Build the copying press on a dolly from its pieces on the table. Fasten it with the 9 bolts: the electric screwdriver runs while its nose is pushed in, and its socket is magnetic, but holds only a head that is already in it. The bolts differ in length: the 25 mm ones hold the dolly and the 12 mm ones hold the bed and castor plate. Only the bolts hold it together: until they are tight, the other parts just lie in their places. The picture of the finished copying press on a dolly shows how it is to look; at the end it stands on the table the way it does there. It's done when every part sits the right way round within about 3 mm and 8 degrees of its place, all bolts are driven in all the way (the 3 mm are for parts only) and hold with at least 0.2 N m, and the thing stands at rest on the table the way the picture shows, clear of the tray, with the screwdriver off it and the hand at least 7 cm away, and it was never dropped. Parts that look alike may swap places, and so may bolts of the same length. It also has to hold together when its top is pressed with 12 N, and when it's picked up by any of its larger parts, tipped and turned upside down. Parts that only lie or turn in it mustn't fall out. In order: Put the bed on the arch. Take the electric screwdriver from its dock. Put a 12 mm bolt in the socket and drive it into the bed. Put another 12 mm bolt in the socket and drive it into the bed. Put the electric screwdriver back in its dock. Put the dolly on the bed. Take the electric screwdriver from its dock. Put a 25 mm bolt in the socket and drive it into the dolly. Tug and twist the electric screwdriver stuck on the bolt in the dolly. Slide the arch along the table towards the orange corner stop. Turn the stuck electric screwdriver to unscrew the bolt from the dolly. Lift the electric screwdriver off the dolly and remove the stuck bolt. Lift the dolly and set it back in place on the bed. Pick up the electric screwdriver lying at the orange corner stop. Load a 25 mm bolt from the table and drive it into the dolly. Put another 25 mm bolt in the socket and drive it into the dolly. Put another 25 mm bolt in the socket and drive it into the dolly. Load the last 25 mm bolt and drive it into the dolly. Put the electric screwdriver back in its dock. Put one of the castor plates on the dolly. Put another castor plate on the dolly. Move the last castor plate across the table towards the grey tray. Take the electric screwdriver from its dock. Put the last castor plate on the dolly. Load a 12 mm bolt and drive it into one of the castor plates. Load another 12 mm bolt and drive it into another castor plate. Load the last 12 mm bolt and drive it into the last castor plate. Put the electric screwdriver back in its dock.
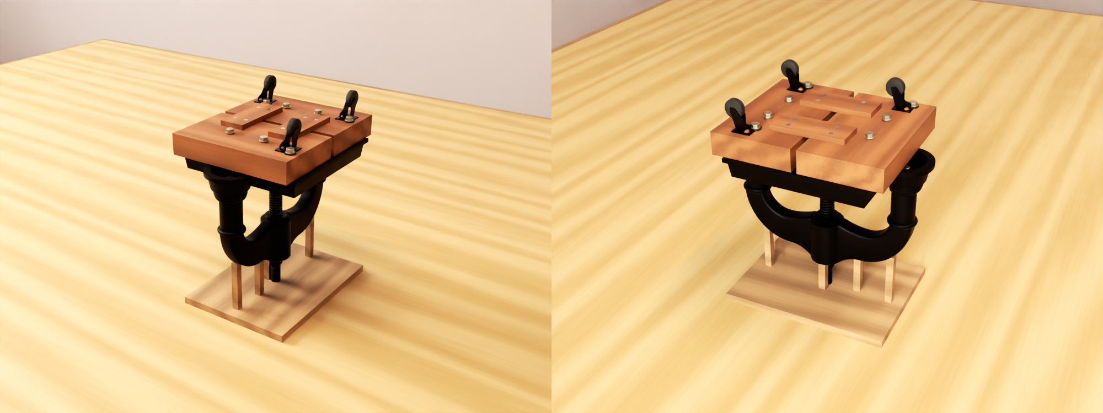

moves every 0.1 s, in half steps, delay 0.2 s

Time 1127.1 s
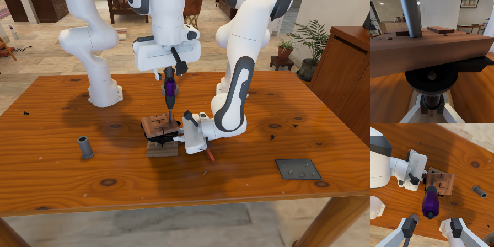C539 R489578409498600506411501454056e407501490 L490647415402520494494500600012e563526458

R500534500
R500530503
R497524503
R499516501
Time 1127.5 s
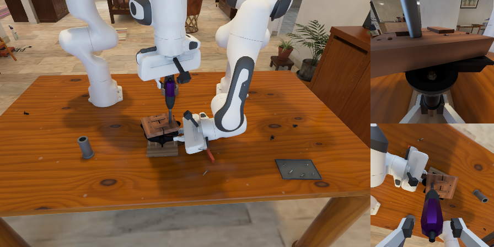C539 R489584409497600506413500452056e408502488 L490647415402519494494500600012e563526458

R497508500
R499504501
hold
R500500500500500500491
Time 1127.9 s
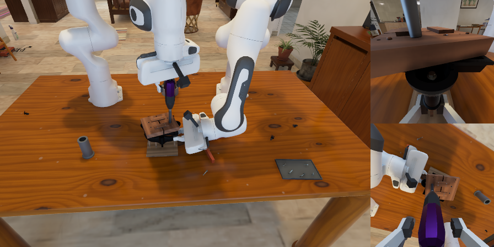C539 R489587409497600506412500452056e409502487 L490647415402520494494500600012e563526458

hold
R500500500500500500491
R500500500500500500491
R500500500500500500491
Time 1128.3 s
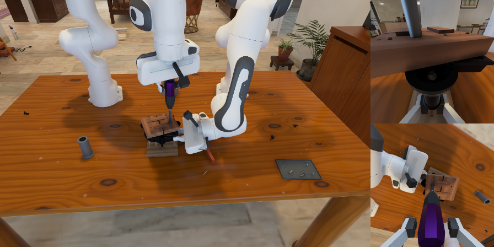C539 R489587409497600506412500452043e408502487 L490647415402520494493500600012e563526458

R500500500500500500491
R500500500500500500491
hold
hold
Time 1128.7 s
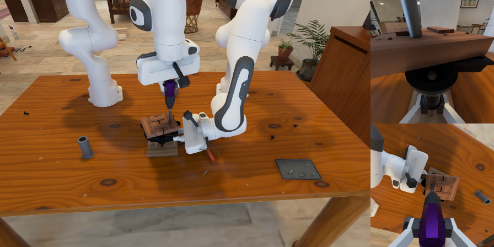C539 R489587409497600507412500452032e409502487 L490647415402520494493500600012e563526458

R501500499499500499491
R501500499
hold
hold
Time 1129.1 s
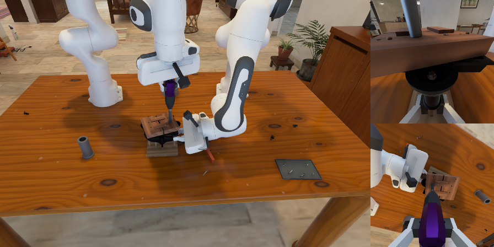C539 R489587409496600508413500452032e409502487 L490647415402520494493500600012e563526458

hold
hold
hold
hold
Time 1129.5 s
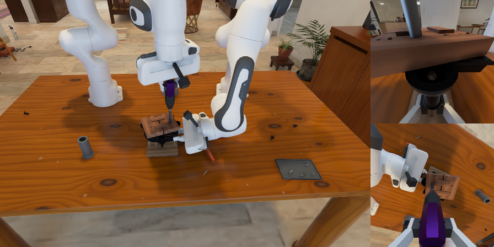C539 R489587409496600508413500452032e409502487 L490647415402520493493500600012e563526458

R501498496
hold
hold
hold
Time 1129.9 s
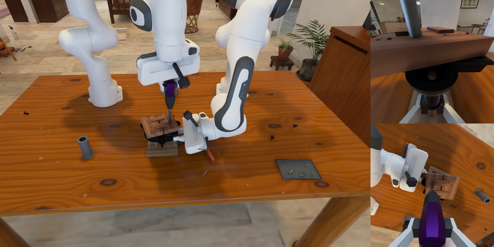C539 R489587409496600508413500452032e409502487 L490647415402520493493500600012e563526458

hold
hold
hold
hold
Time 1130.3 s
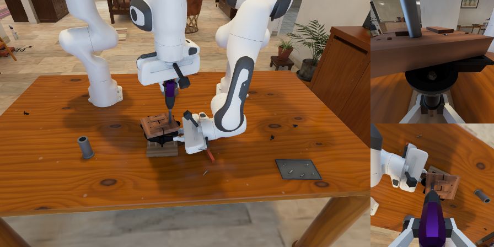C539 R489587409496600508413500452031e409502487 L490647415402519493493500600012e563526458

hold
hold
hold
hold
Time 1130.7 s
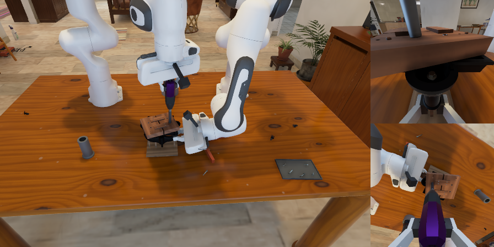C539 R489587409496600509413500452032e409502486 L490647415402519493493500600012e563526458

hold
hold
hold
hold
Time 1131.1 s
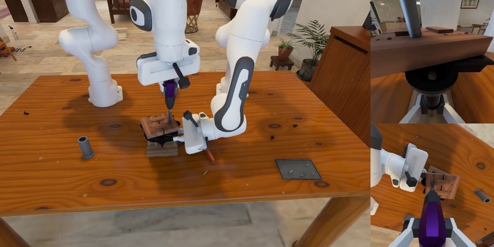C539 R489587409496600508413500451032e409502487 L490647415402519493493500600012e563526458

hold
hold
hold
hold
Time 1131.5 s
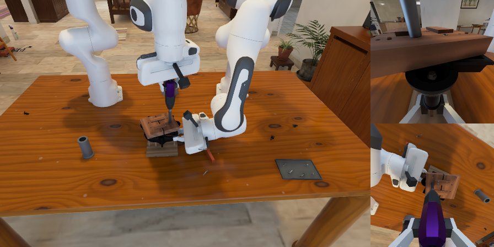C539 R489587409496600508413500452032e409502486 L490647415402519493493500600012e563526458

hold
hold
hold
hold
